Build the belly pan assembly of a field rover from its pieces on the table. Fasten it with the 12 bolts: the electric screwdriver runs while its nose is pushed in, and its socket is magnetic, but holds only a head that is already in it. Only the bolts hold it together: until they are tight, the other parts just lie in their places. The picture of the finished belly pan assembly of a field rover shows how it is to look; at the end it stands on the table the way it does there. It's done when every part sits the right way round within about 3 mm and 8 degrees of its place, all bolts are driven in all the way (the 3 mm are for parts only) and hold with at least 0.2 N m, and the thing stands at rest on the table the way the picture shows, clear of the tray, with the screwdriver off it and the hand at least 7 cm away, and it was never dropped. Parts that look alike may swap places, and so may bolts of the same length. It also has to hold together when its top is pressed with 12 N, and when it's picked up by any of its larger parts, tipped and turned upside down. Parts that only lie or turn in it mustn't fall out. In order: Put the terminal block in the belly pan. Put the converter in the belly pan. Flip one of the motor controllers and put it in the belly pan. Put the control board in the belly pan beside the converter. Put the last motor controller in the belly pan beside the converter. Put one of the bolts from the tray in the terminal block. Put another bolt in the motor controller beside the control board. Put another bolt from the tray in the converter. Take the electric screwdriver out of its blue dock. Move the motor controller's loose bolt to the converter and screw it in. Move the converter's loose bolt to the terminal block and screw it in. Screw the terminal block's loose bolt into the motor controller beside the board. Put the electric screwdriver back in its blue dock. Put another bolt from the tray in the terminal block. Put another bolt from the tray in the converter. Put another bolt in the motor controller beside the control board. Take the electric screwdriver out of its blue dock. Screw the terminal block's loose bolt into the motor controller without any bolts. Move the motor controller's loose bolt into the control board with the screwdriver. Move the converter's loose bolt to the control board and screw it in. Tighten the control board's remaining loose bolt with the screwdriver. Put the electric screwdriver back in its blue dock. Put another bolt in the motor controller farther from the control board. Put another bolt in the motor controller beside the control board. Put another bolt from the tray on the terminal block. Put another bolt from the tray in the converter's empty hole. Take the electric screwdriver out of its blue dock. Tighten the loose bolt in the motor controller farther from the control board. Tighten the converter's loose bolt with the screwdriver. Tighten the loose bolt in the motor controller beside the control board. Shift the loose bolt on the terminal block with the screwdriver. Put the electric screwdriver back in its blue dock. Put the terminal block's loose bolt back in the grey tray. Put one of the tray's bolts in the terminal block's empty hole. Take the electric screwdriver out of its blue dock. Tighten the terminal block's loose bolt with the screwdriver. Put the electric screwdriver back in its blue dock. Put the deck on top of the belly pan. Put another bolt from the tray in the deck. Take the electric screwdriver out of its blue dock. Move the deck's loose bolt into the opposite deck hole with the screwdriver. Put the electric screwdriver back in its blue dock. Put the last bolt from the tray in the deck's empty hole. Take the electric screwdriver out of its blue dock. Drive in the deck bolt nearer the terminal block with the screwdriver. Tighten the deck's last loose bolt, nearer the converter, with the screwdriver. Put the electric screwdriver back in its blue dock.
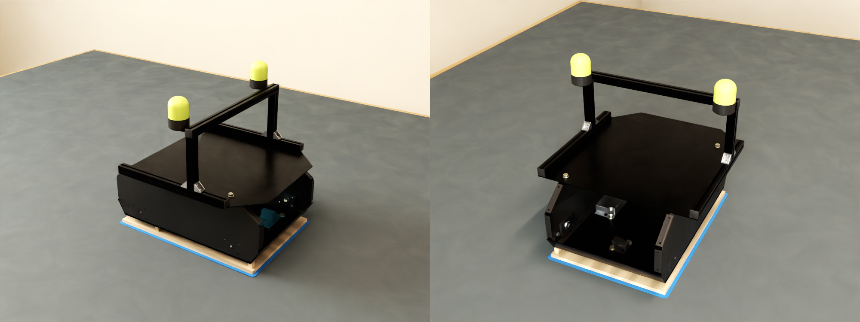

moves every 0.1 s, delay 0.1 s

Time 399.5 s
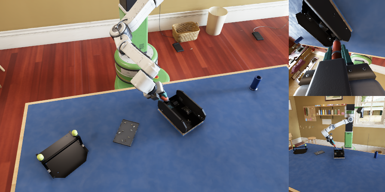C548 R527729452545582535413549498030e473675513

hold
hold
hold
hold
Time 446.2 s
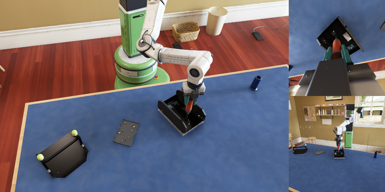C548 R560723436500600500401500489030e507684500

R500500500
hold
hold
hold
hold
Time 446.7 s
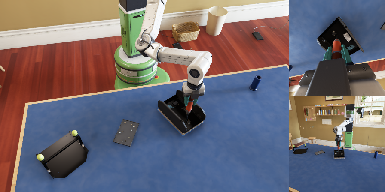C548 R560723436500600500401500489030e506682499

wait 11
R500498501e496496499
R499494502499500499500e492493499
R500490503498500499500e490493500
R504489505497500499500e491493500
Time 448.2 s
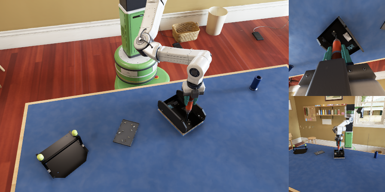C548 R560722436500600499401500490030e504681499

R506492505497500499500
R507495505497500499500e493496501
R506500504498500499500e493495500
R502502501e494494500
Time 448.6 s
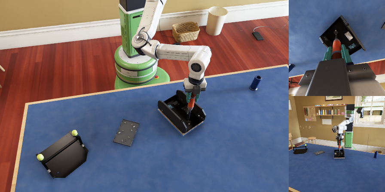C548 R563720438502600494401501489030e500679499

R500503500
R500502500
R500502501
R500501500
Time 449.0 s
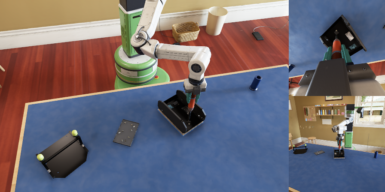C548 R563721438502600495401502489030e500678499

hold
R499500500
hold
hold
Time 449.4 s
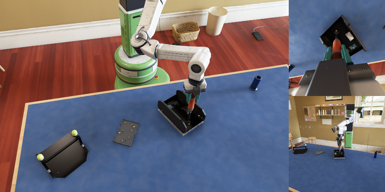C548 R563722438502600495401502489030e500679499

R500500501
hold
hold
R500500501500500500500
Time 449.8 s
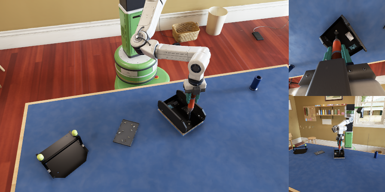C548 R563722438502600494401502489030e500679500

hold
hold
hold
hold
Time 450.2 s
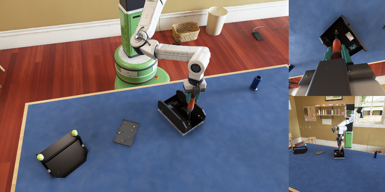C548 R563722439502600494401502489030e500679500

hold
hold
hold
R499500501499500500500
